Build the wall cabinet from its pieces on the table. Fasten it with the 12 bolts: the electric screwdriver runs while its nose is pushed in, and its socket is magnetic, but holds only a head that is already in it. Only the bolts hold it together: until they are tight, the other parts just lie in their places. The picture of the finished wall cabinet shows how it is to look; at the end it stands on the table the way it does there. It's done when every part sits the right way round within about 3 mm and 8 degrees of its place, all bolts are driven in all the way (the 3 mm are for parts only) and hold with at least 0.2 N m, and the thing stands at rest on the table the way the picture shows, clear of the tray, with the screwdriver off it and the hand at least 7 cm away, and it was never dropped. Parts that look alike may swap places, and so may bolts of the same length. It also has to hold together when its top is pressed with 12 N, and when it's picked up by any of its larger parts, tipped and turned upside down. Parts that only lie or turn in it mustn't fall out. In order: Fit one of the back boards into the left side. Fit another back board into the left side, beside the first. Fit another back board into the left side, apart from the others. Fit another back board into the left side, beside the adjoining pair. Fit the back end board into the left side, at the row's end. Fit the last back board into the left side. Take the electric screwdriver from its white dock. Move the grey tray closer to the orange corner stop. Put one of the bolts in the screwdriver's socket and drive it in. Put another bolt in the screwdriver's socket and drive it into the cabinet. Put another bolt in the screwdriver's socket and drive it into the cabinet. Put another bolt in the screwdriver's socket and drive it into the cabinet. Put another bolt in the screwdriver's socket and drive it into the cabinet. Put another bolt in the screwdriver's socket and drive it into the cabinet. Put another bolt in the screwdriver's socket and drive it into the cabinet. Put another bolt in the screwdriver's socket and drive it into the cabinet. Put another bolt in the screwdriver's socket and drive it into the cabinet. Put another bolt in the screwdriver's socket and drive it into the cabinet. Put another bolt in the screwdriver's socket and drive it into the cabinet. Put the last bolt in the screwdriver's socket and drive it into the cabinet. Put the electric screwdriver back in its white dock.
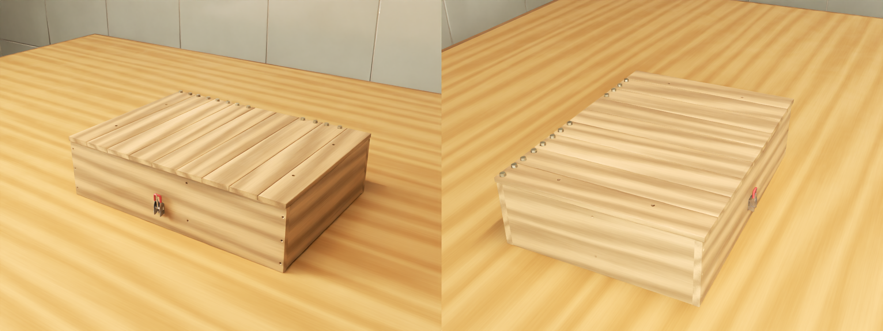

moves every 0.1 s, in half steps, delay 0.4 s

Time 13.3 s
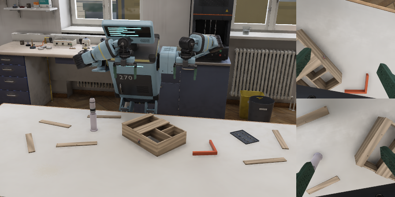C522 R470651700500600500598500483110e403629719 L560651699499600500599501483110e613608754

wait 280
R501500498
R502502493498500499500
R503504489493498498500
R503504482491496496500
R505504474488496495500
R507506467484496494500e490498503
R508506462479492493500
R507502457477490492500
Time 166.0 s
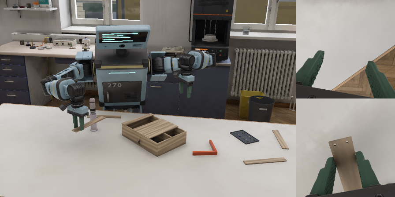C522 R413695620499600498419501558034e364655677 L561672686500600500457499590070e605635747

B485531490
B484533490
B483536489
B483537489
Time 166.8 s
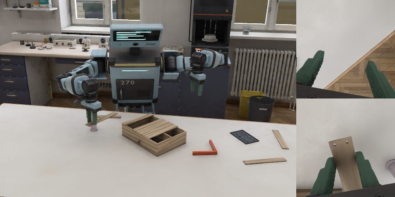C522 R429695637499600498422501563034e381655695 L580672695500600500462499593070e626635752

B484533490
B485531491
B487528492
B489524492
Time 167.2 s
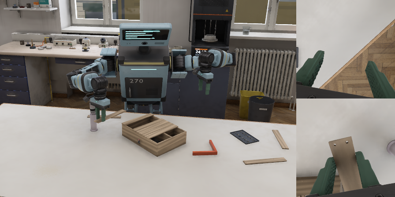C522 R439695647499600498424501565034e394655707 L592672700500600500465499594070e640635756

B491519494
B493515495
B495510497
B497506498
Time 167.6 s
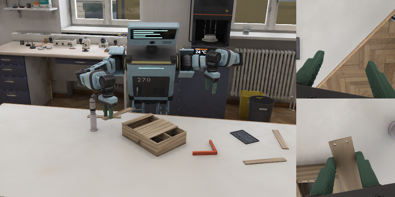C522 R449695655499600498426501567034e405655717 L603672703499600500468499595070e652635758

B499503499
B501504498
B502509497
B503515495
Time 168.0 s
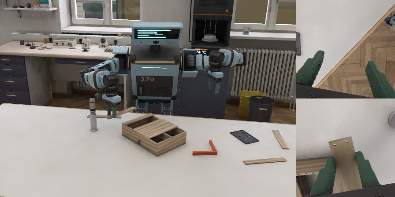C522 R452695658499600498427501568034e411655721 L607673705499600500469499595070e659635759

B505520493
B506525492
B506529490
B507531489
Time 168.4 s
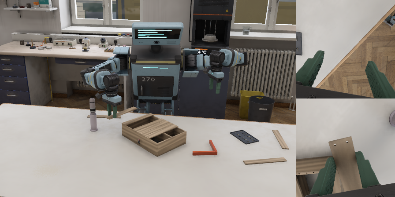C522 R453695658499600498428501569034e412655722 L609672703500600500470500595070e661635758

B508533488
R500500500 B508535488
B509537487
B509537487
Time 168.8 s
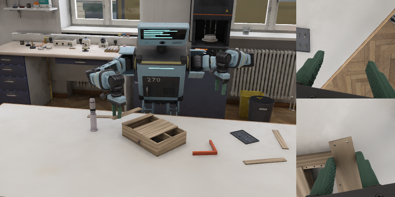C522 R461695657499600498429501571034e420655722 L617672698500600500473499596070e669635752

B509536487
B508535488
B507532489
B507529490
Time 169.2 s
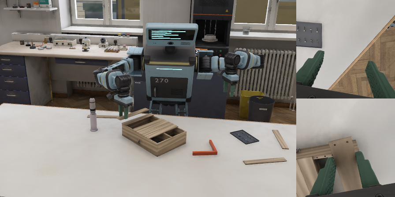C522 R470695655499600498432501573034e432655721 L628672690500600500476499597070e682635742

B506526491
B505523492
B504518493
B503513495
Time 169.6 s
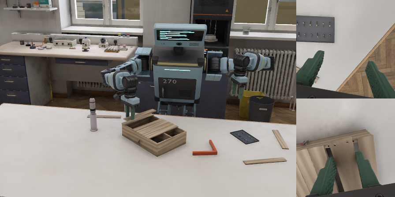C522 R480695652499600498435500576034e444655720 L639673682499600501480499598070e695635731

B502507498
hold
hold
hold
